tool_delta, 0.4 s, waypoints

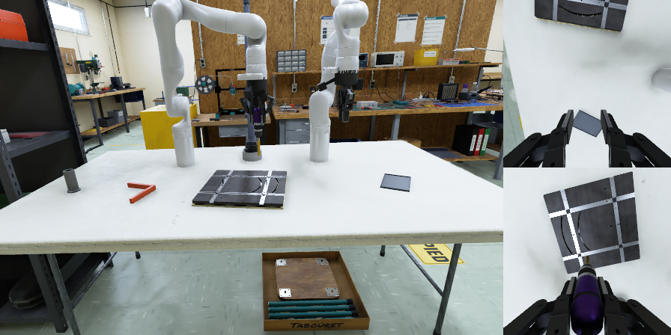R 16 169 1048, 0 100 -1, -93 0 38, 31. L 318 160 987, 0 100 0, 2 0 100, 40. Camera 430, -1 33 94, 100 4 0

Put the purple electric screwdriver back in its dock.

R540593498500500505490 L500500500
